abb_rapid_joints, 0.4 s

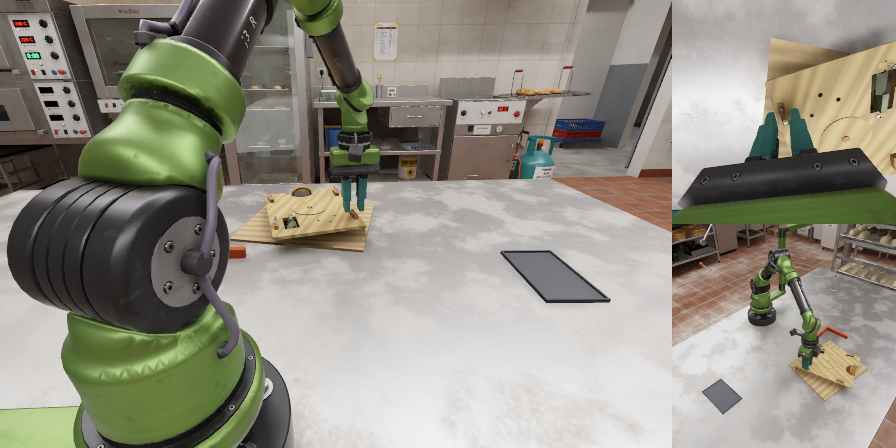R joints 20 40 -2 85 -16 64 -47, 456 -178 63, 0 0 -100, -13 99 0, 20. Camera -174 -122 314, 90 -2 -43, -3 -100 -1
MoveAbsJ [20.0,39.8,-1.9,85.3,-15.8,64.1,-47.2], vmax, fine, tool0;
g_MoveTo 20.0;

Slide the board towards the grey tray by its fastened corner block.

MoveAbsJ [21.2,39.7,-0.5,85.6,-16.8,64.0,-52.8], vmax, fine, tool0;
